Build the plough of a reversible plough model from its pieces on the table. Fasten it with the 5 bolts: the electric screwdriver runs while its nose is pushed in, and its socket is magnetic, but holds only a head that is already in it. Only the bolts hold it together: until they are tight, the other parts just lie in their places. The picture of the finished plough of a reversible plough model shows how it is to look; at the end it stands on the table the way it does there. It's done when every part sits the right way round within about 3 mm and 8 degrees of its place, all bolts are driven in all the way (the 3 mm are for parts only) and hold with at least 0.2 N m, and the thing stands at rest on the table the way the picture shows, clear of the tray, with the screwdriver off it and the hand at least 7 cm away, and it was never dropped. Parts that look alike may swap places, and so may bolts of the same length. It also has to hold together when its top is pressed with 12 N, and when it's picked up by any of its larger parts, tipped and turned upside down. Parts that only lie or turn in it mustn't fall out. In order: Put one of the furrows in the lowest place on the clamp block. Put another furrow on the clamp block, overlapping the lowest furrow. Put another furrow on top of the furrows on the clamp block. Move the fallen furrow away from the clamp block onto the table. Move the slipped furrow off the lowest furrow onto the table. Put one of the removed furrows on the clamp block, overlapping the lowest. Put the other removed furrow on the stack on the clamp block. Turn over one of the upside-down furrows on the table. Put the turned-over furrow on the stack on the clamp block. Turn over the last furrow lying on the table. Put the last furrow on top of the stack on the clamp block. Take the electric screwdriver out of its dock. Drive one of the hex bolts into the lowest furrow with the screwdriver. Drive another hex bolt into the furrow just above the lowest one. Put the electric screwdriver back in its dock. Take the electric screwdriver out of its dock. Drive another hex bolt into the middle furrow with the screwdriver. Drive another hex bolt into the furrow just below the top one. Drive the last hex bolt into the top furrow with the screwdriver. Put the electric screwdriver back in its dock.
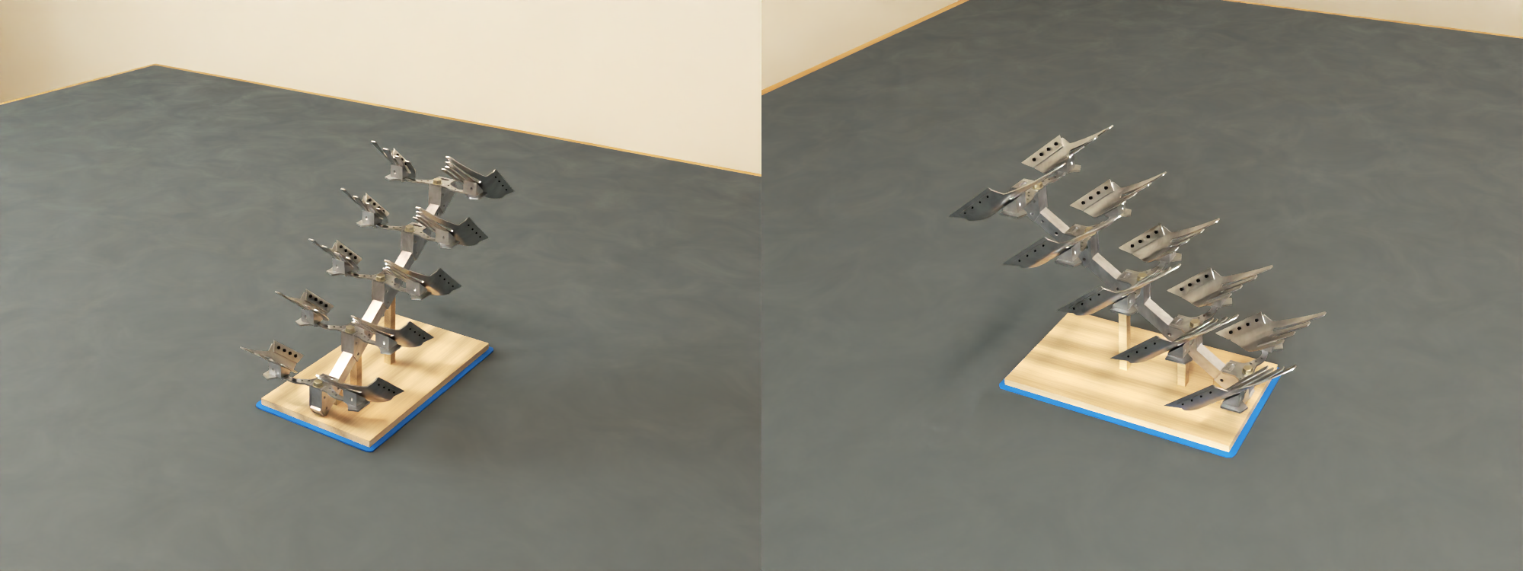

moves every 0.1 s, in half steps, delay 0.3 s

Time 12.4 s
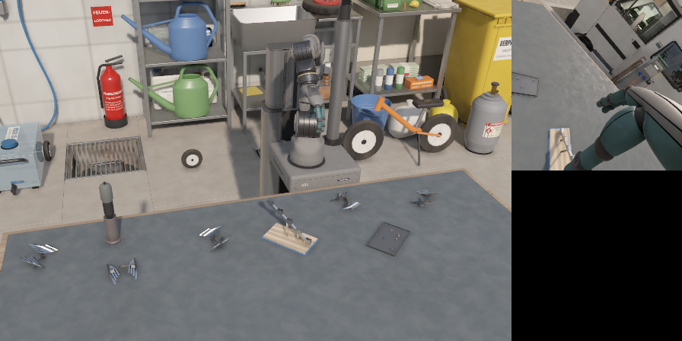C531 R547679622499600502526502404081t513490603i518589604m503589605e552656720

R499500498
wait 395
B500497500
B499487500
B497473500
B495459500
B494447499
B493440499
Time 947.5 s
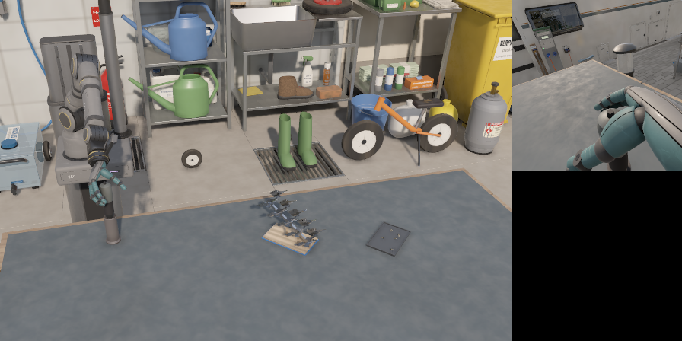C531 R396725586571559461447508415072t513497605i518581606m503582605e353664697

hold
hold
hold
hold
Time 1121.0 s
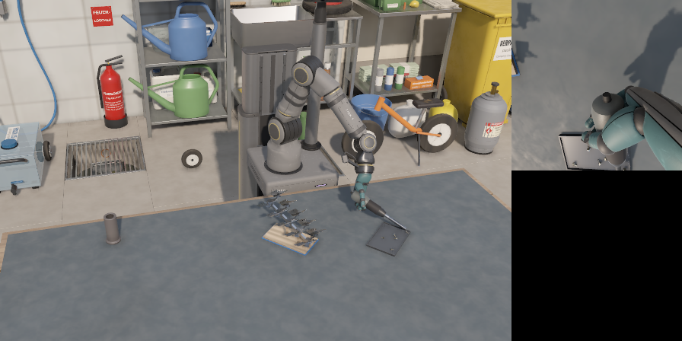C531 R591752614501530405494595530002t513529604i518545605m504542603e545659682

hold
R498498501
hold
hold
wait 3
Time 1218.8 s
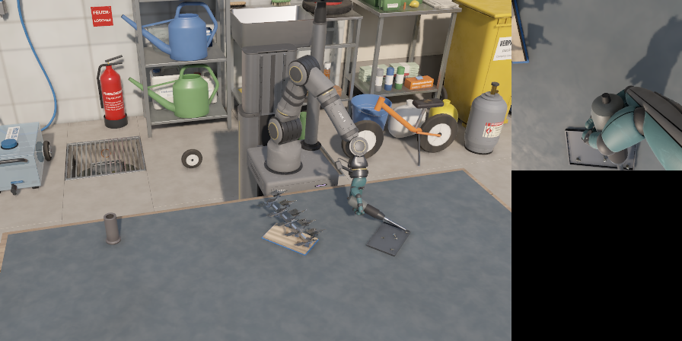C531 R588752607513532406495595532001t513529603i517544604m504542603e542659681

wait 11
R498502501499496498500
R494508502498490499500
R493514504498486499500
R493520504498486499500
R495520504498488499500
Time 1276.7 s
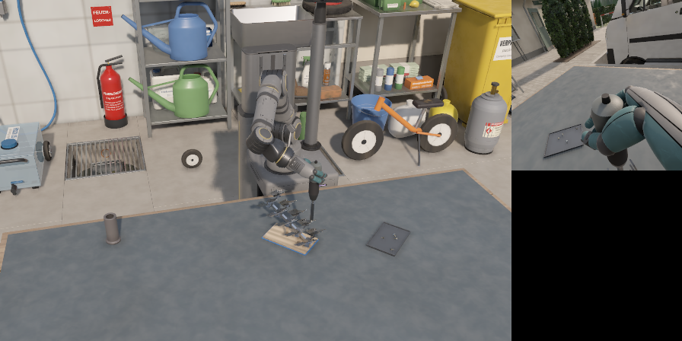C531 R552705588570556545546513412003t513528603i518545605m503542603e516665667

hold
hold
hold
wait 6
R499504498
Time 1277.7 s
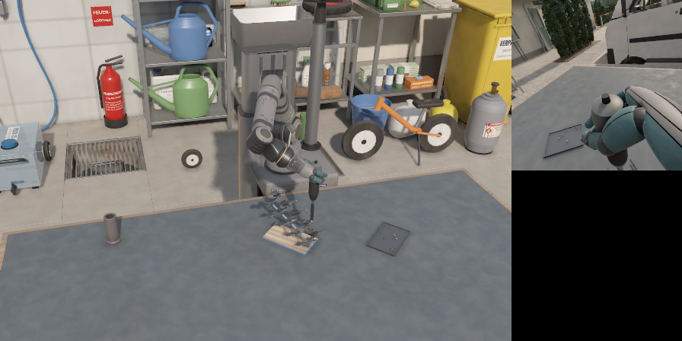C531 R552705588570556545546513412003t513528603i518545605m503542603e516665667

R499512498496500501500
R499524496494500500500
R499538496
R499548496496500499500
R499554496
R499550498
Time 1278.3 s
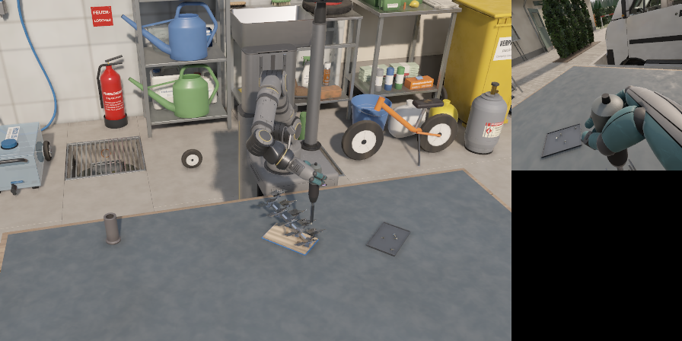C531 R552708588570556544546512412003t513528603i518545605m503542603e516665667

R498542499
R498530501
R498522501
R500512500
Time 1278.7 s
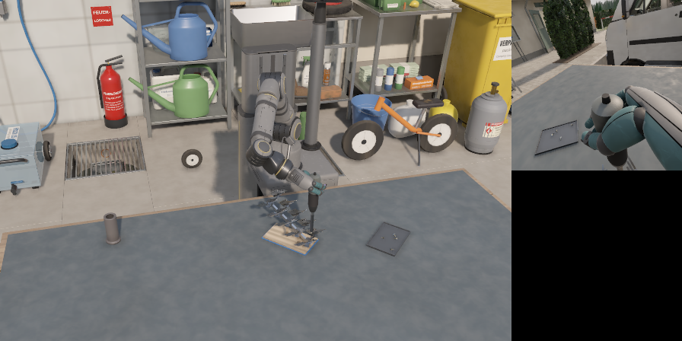C531 R552716587570557543546510412003t513528603i518545605m503542603e515666665

hold
hold
hold
hold
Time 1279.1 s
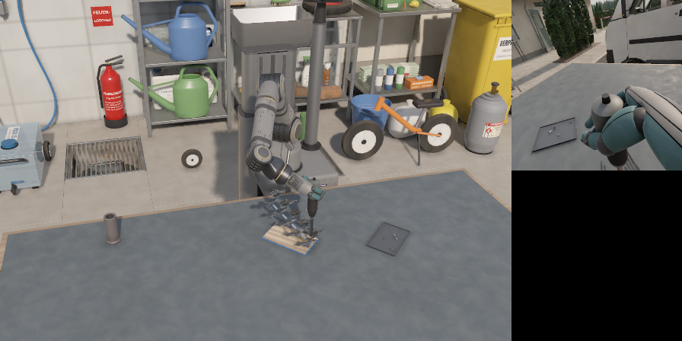C531 R552720587570557543546510412003t513528603i518545605m503542603e514667664

hold
hold
hold
hold
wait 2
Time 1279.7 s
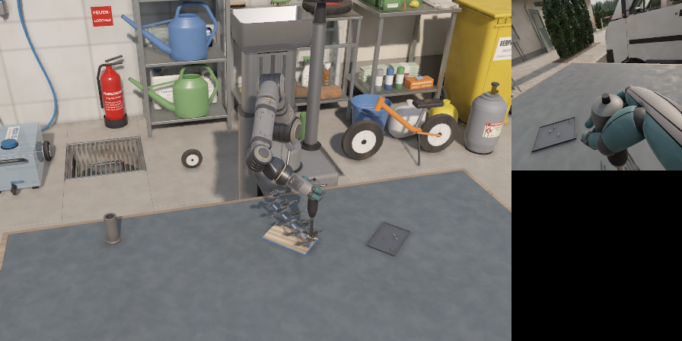C531 R552720588570557543546510412003t513528603i518545605m503542603e515667664

hold
hold
hold
hold
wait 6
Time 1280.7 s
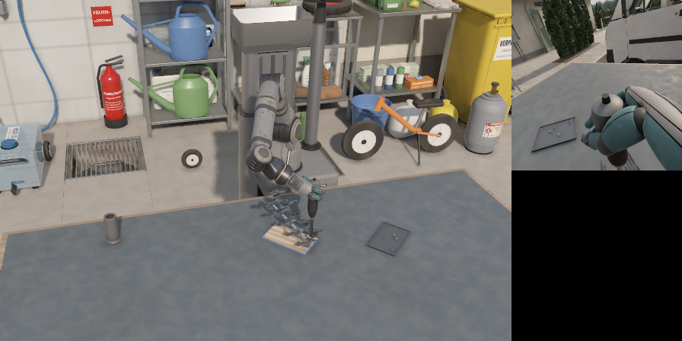C531 R552720588570557543546510412003t513528603i518545605m503542603e514667664

hold
hold
hold
hold
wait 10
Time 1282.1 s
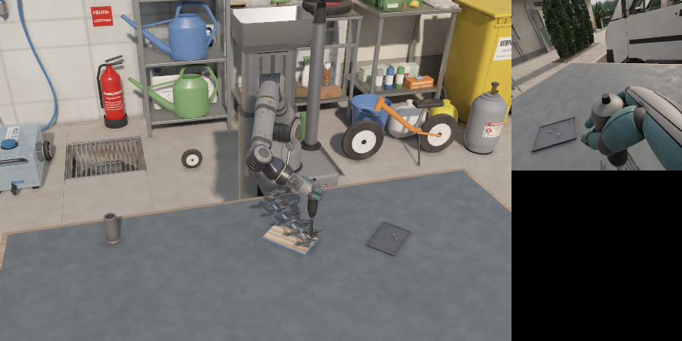C531 R552720588570557543546510412003t513528603i518545605m503542603e514667664

hold
hold
hold
hold
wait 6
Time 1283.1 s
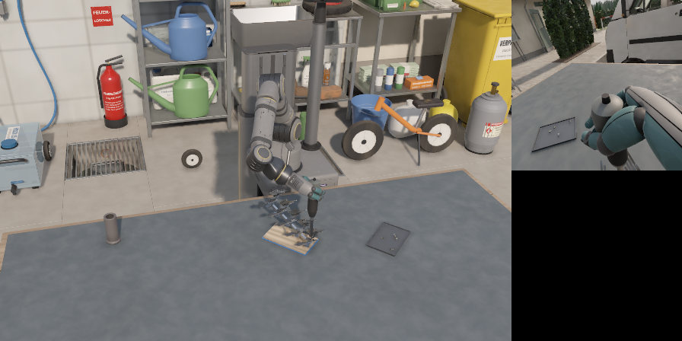C531 R552720588570557543546510412003t513528603i518545605m503542603e514667664

hold
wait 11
R500500500
R500502500
R500504500
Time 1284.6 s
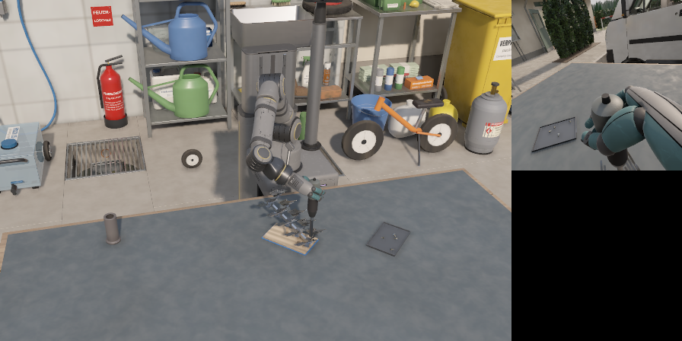C531 R552720588570557543546510412003t513528603i518545605m503542603e514667664

R500504500
R501504502
R501504502
R501504502
R500504500
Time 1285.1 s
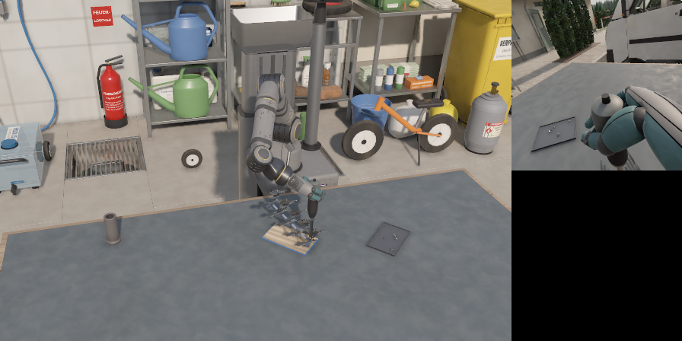C531 R552721588570557543546510412003t513528603i518545605m503542603e514667664

hold
R500498500
hold
hold
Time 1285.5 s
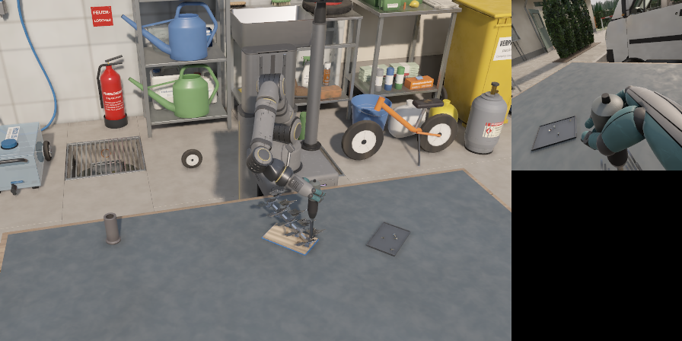C531 R552721588570557543546510412003t513528603i518545605m503542603e514667664

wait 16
R498496499
R498494499
R498492499
hold
R500496500
R499500498
R499502498
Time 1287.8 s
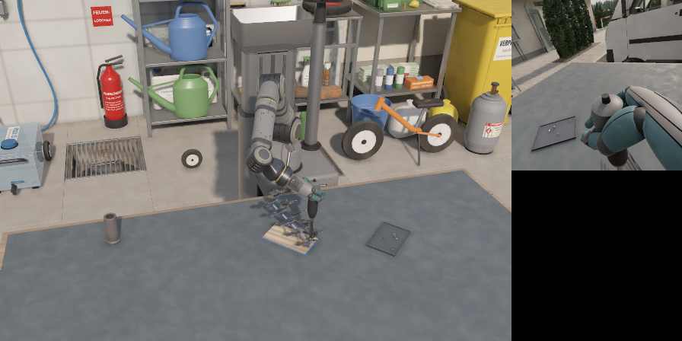C531 R552721588570557543546510412003t513528603i518545605m503542603e514667664

R499504498
R500506500t500503500
R500506500
R498506501t500503499
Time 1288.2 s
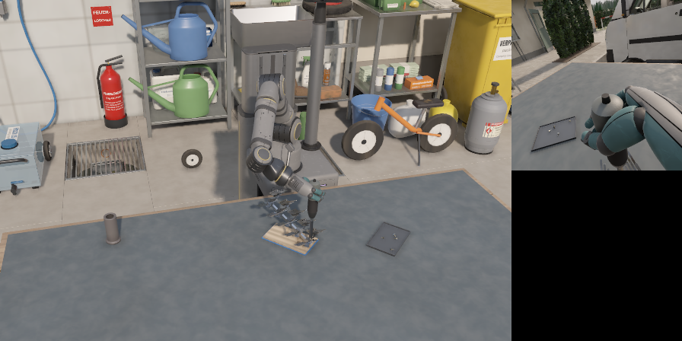C531 R552721588570557543546510412003t513528603i518545605m503542603e514667664

R500498500t500504499
hold
hold
hold
hold
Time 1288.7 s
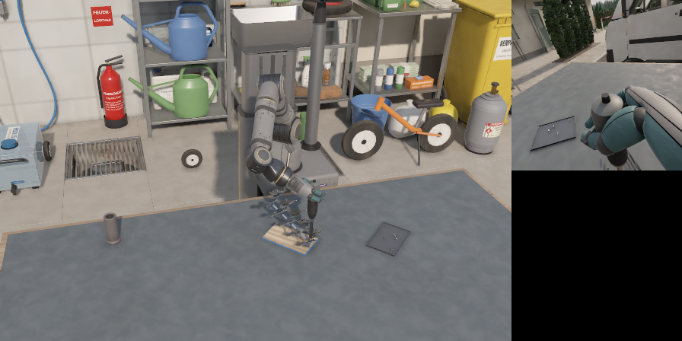C531 R552722588570557543546510412003t513528603i518545605m503542603e514667663

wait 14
R498496501
R498494501
hold
R500494500
hold
R502498499
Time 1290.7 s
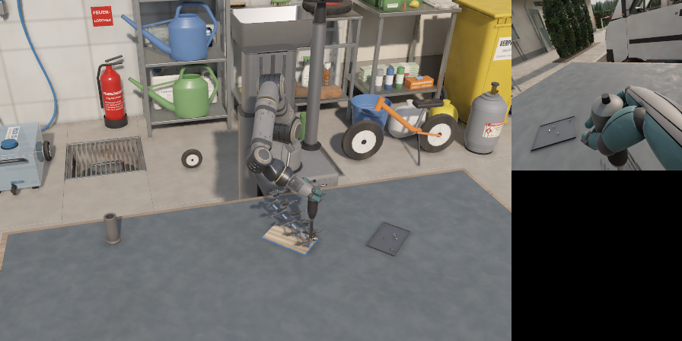C531 R552721588570557543546510412003t513528603i518545605m503542603e514667664

R500502500
R500504500
R499506498
R499504498
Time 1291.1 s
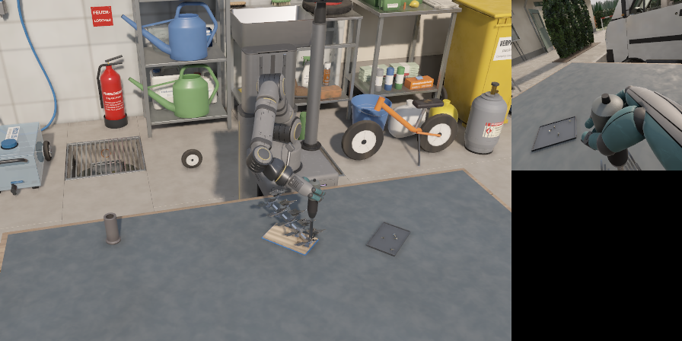C531 R552721588570557543546510412003t513528603i518545605m503542603e514667664

R500504500
R500504500
hold
hold
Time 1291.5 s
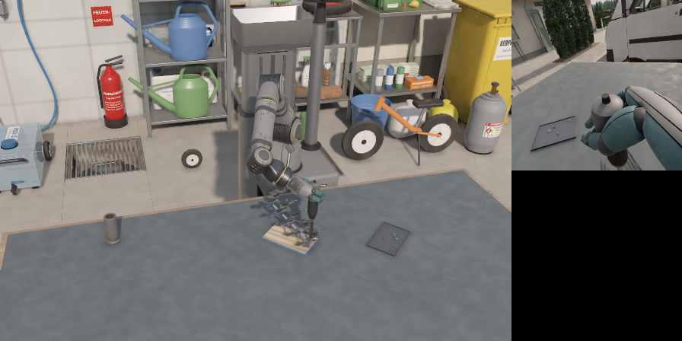C531 R552722588570557543546510412003t513528603i518545605m503542603e514667663

R500500500
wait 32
Rt501504499
hold
hold
hold
hold
hold
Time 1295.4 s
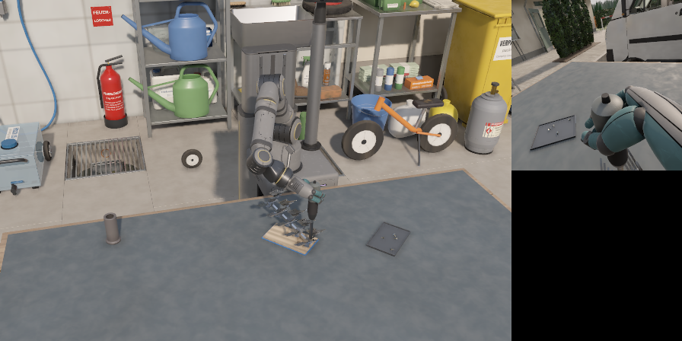C531 R553722588570557543546510412003t513528603i518545605m503542603e514667663

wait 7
Rt500509497i499493497m501495497
R500502500t501518493i499487494m501493496
R500504500t501520492i499487493m500492495
Rt501518493i499490495
R499504498t501516494
Ri498493497m498495497
R499504498t502517493
Rm499494497
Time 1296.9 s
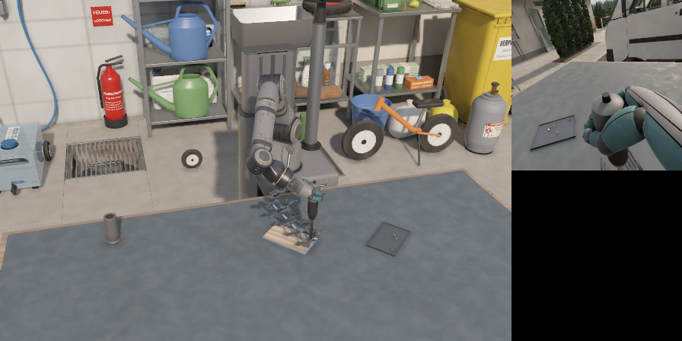C531 R553723588570557543546510412000t514531602i518540602m506539601e514667663

Rt502516494m501493496
R498506501
Rt501516494
R498504501
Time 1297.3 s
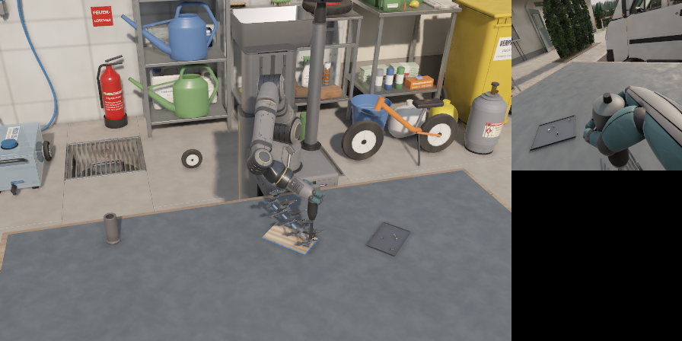C531 R553723588570557543546510412000t513532602i516541602m503540601e514667663

hold
hold
R499504498
R499506498
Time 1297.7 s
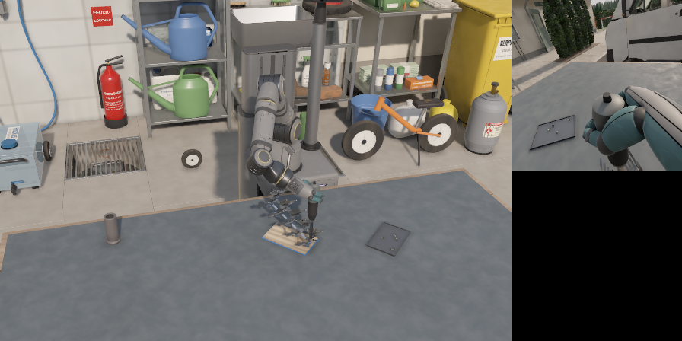C531 R553723588570557543546510412000t514532602i516541602m505539601e514667663

hold
hold
hold
hold
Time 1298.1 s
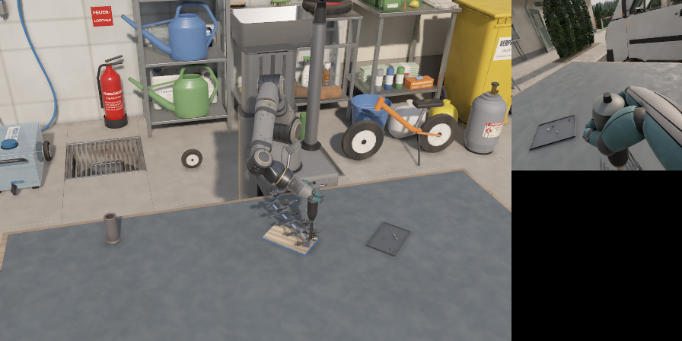C531 R553723588570557543546510412000t513532602i516541602m505539601e514667663

hold
Rm499493495
hold
hold
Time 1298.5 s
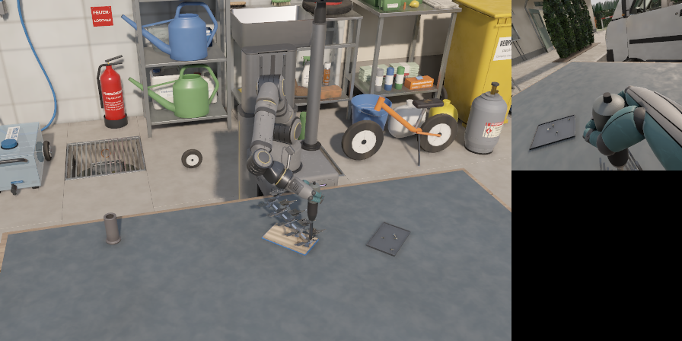C531 R553723588570557543546510412000t513532602i516541602m505539601e514667663

R498506501
hold
R498504501
hold
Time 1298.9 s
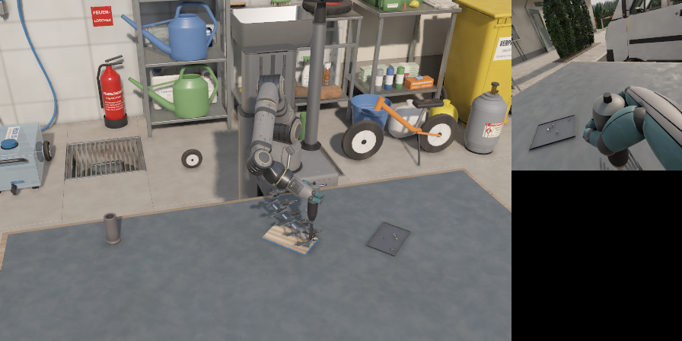C531 R553723588570557543546510412000t513532602i516541602m504539601e514668663

Rt500516494
hold
hold
Rt501516494
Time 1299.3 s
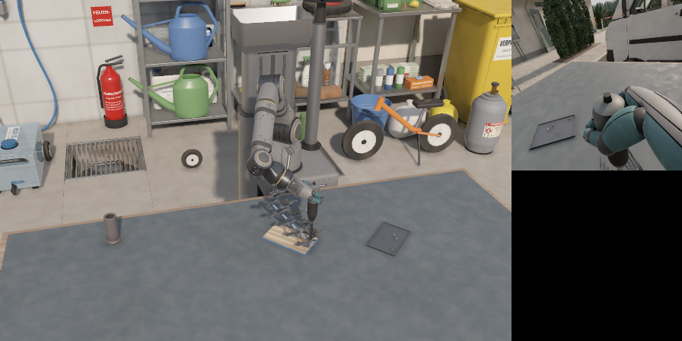C531 R553724588570557543546510412000t513532602i516541602m504539601e514667663

hold
hold
hold
Ri501492497
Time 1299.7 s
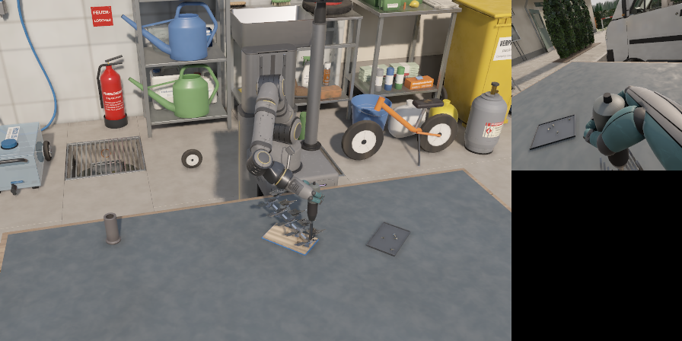C531 R553724588570557543546510412000t513532602i516541602m504539601e514667663

R499504498t502524488i500486493m500490494
R499506498t503526486i500485492m500490493
Ri499486493
Rm500490493
Rt502524488
R498506499i499485492
hold
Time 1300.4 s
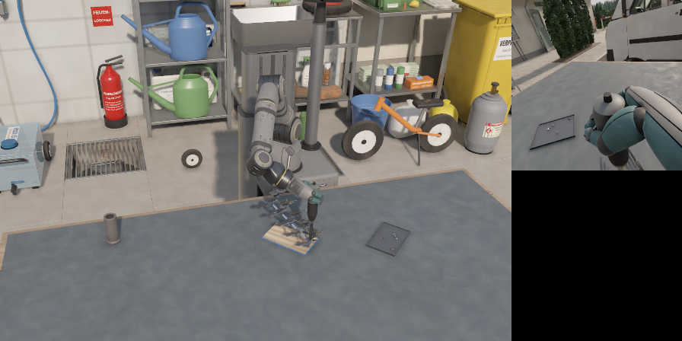C531 R553724588570557543546510412000t513533601i517540602m504538600e514668663

hold
Ri499486493
R498504499t503524488
hold
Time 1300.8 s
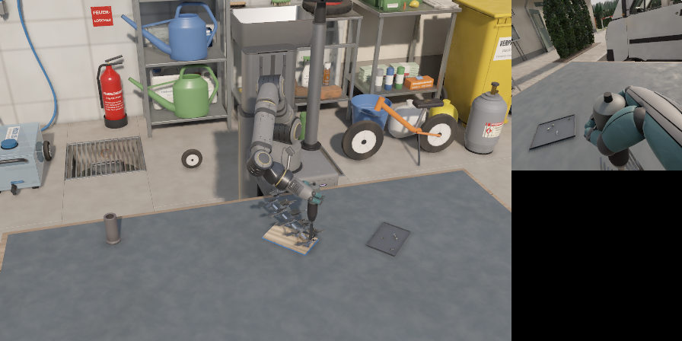C531 R553724588570557543546510412000t513533601i517540603m504538600e514668663

R498506501i499485492
hold
hold
hold
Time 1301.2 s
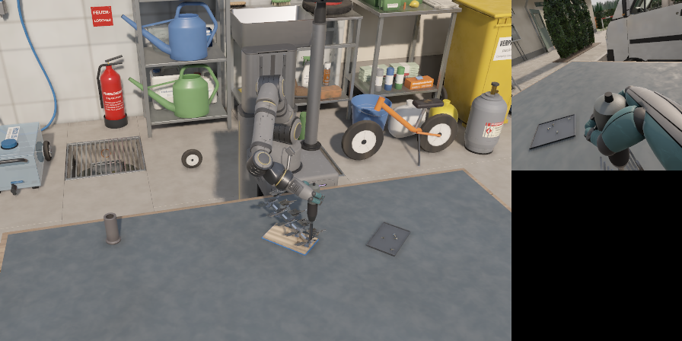C531 R553724588570557543546510412000t513533601i517541603m504538600e514668663

Ri499486492
hold
hold
hold
hold
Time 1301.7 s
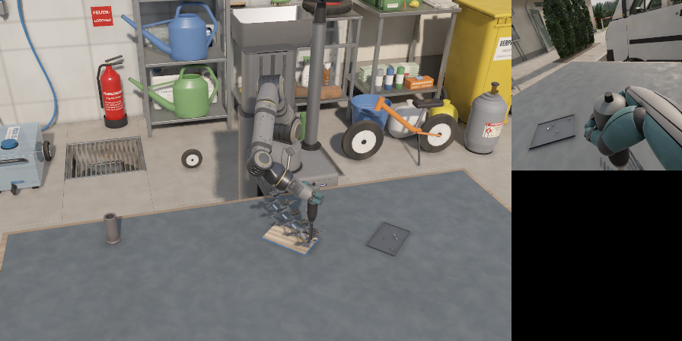C531 R553724588570557543546510412000t513533601i517540602m504538600e514668663

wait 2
Re510500497
Ri499487494
Rt501517493i499492496m500492495
R498502499t500510497i500496499m500494497
Rt500506499i501497499m500496498
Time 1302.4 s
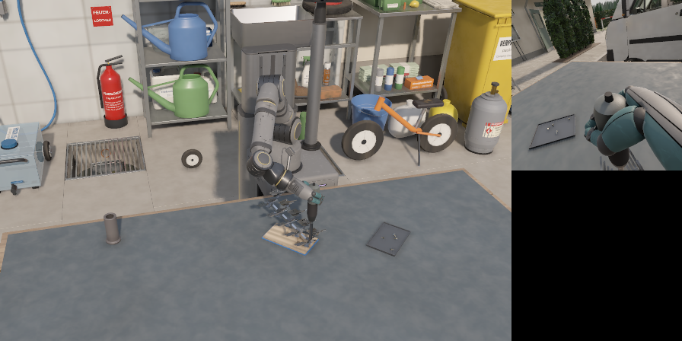C531 R553724588570557543546510412000t513533601i517540602m504538600e514668663

Rt500504500m500498499
Rt499503500i500498500m500499500
Rt499502500i500499500m500499500
R498496499i500499500m500499500
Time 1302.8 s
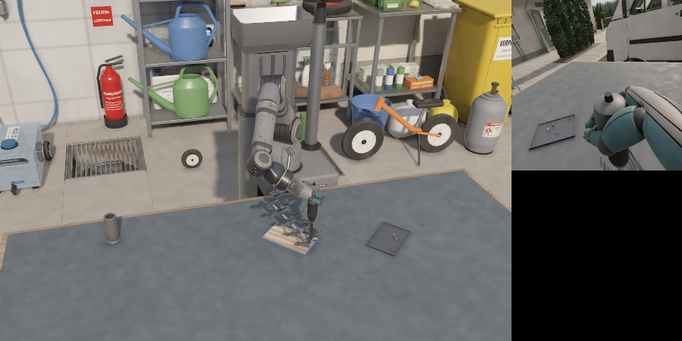C531 R553724588570557543546509412000t513532602i518542603m504539601e515668663

R498484501t500503499m500499500
R498482501t500502500m499500500
Ri499498499
Rt501502500
hold
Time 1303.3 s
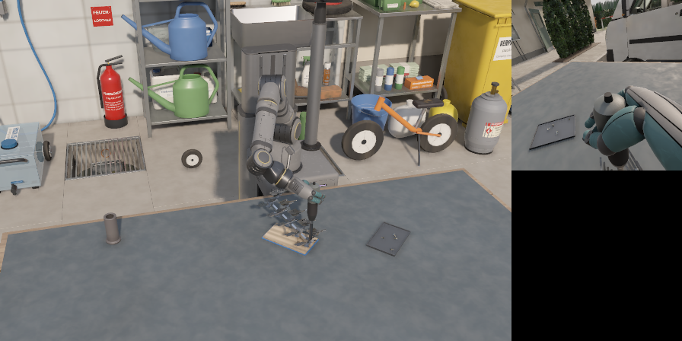C531 R552723588570557543546510412000t512530603i518545604m504541602e515667663

R500496500i500497499
Rm501500500
hold
hold
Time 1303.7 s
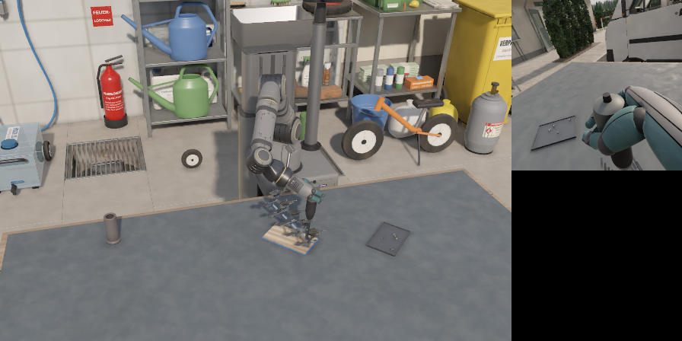C531 R552722588570557543546510412001t512529603i517545604m503541602e516667663

R499498498t501502500m500499500
hold
hold
hold
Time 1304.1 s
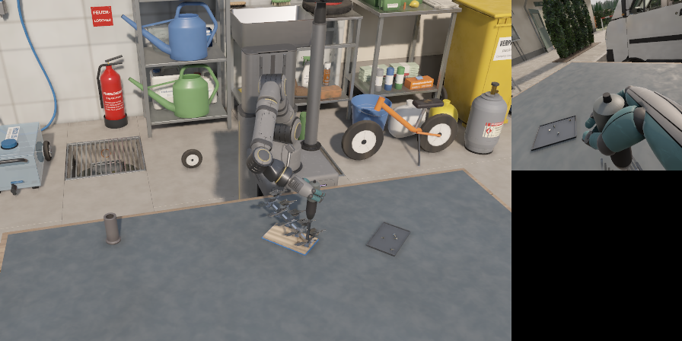C531 R552722588570557543546510412002t512529603i518545604m504541602e516667663

Rt501503499
hold
hold
Rt501502500
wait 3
Ri500498500
hold
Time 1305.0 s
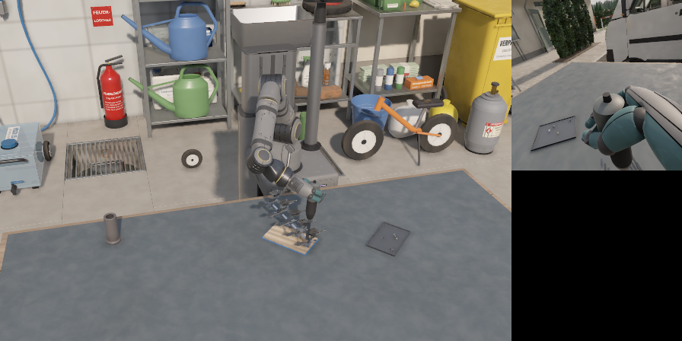C531 R552722588570557543546510412002t513529603i518545604m504541603e516667663

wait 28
Rt502502500
hold
hold
Rt500503499
hold
hold
hold
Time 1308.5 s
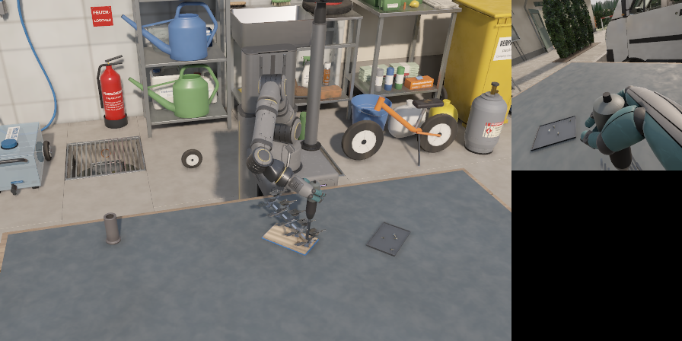C531 R552722588570557543546510412003t514528604i518546605m504541603e516667663

hold
hold
hold
hold
hold
hold
hold
hold
hold
hold
hold
hold
Rt500502500
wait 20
Rt501503499
hold
hold
Ri499496499
hold
hold
Rt500502500i500497499
hold
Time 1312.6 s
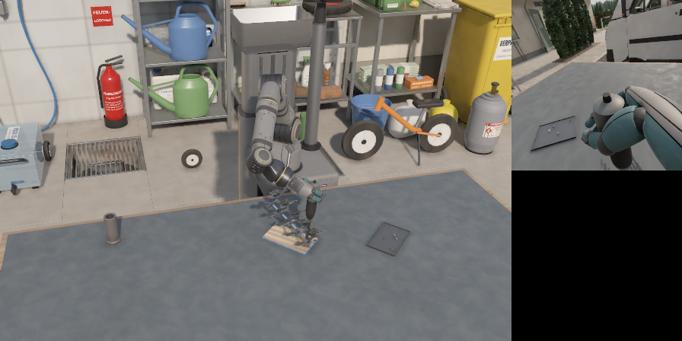C531 R552722588570557543546510412002t513529603i518546605m504541603e516667663

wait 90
R500494500
R500488500
R502476499
R504460501
R509442502
R511426501
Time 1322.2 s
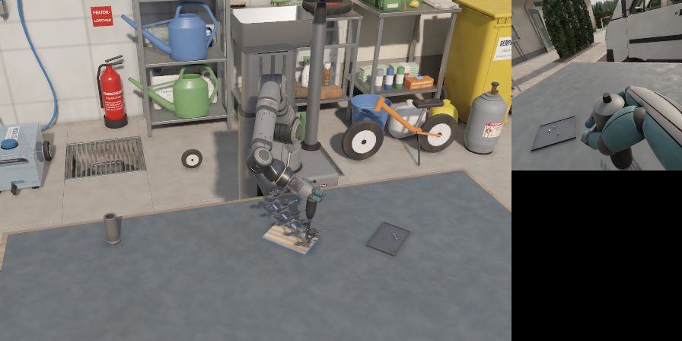C531 R553721588570557543546510412002t513528603i518545605m504541603e516667663

R511412501
R510402499
R508394500
R508392500
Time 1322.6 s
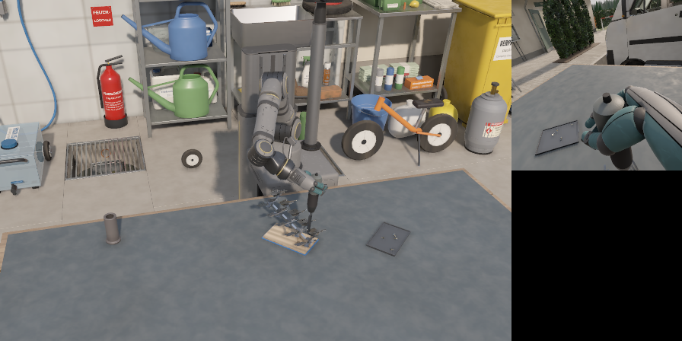C531 R554714588570557543546510412002t513528603i518545605m504541603e517665666

R516402500500496500500
R530424502500494500500
R549456503499490498500
R568490504499486498500
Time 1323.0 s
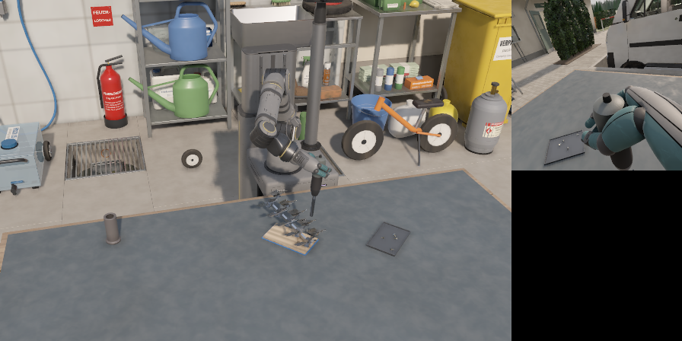C531 R555698588570557543546510412002t513528603i518545605m504541603e519664668

R583516506499482498500
R592532503499480498500
R597540504499480498500
R597542504501480498500
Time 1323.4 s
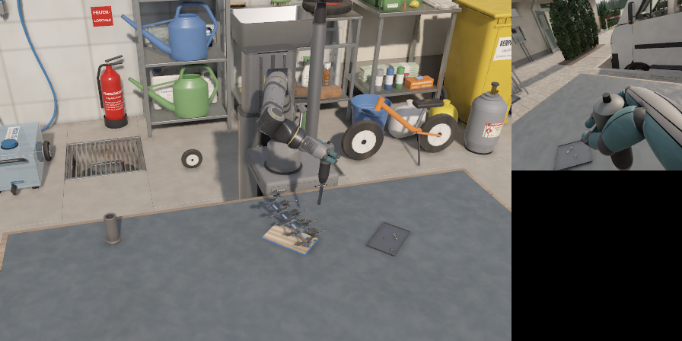C531 R561689588568557546550510414002t513528603i518545605m504541603e520664667

R597542506501480498500
R595540507499480498500
R597540506499480498500
R597542506499480498500
